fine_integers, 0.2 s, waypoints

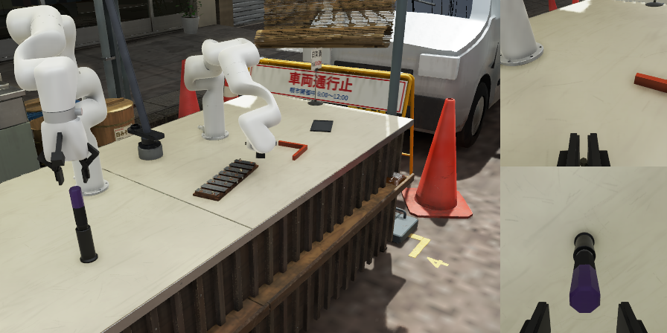R 435 -587 257, 0 0 -100, -68 -73 0, 54. L 419 200 81, -63 67 -39, 75 66 -8, 6. Camera 1492 -1143 757, -58 70 -41, 78 63 -3
43506,-58702,25723,-29216,11470,32,5363,41893,19996,8080,-8715,-18010,-4774,607

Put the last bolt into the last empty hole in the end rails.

43506,-58705,25721,-29211,11469,32,5362,42139,15898,7642,-9633,-17390,-6371,0
